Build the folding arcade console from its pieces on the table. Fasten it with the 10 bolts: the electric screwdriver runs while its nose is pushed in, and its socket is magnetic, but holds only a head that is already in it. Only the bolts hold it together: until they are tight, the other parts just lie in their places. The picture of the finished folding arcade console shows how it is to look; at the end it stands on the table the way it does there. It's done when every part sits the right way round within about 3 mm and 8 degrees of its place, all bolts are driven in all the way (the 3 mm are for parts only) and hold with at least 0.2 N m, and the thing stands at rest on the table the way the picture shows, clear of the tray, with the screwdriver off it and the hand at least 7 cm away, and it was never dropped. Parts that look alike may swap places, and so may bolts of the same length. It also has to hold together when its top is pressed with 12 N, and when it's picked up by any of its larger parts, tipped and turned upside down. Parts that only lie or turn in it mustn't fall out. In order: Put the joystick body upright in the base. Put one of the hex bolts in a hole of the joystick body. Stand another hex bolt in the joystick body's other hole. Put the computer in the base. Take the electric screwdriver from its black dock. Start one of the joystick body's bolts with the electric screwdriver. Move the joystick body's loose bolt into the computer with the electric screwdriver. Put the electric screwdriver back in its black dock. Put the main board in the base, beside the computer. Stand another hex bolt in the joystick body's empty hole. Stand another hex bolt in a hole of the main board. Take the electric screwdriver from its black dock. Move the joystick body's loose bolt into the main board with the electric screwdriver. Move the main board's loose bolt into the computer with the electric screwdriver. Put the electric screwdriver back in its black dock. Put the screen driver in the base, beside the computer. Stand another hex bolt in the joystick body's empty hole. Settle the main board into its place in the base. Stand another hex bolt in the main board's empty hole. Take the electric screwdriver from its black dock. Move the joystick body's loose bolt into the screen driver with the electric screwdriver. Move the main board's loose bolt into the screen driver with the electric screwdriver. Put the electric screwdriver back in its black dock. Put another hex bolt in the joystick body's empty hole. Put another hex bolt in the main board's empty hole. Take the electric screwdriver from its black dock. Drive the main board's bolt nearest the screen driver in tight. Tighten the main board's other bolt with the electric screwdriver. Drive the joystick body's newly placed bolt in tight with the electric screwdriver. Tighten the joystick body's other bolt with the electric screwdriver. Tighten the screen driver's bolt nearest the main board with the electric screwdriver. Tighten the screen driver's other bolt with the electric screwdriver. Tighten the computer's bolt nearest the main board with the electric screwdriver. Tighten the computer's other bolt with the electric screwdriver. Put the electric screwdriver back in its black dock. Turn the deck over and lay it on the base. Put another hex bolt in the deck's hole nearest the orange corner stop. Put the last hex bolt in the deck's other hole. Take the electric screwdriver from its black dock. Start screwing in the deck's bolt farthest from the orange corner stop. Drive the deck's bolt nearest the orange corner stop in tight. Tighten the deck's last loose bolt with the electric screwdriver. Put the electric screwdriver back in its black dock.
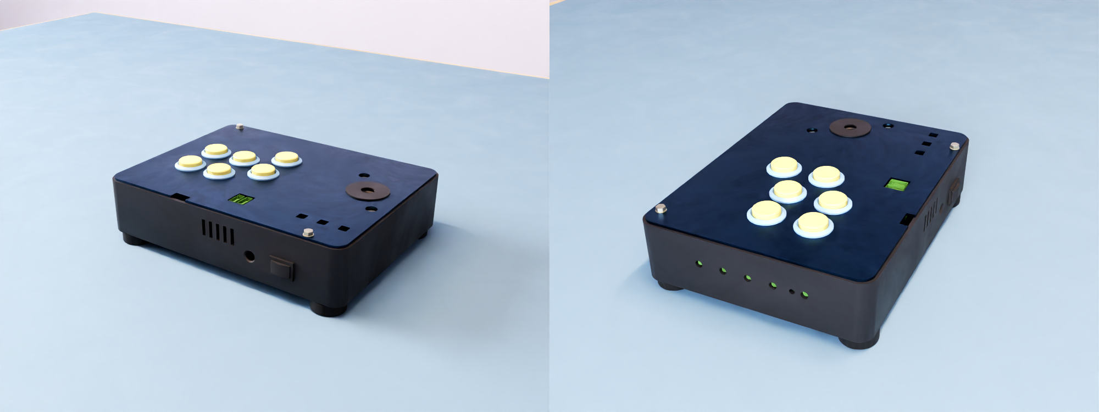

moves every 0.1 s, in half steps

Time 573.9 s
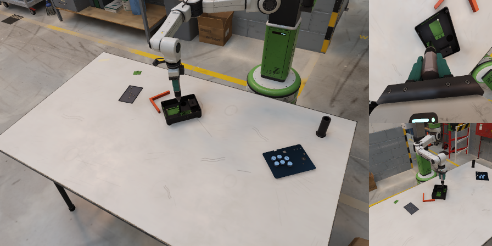C546 R472730530500600499504501600033e498662608

hold
hold
R501494502
R500492500
R502490499
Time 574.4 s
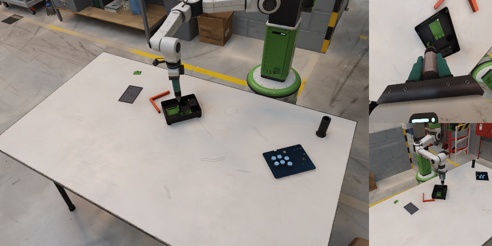C546 R472729530500600500504500600033e498662608

hold
hold
R500494500
hold
